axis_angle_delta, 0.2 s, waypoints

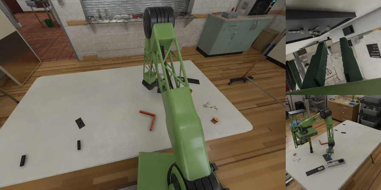R 847 16 34, 62 -64 -45, 75 65 12, 24. Base. Head 2 48. Camera 19 197 747, 67 2 -74, 3 -100 0

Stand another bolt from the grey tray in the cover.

position: -0.3 0.5 -0.4; rotation: -0.80 0.45 0.39 6.3
base: 0.0 0.0 0.0
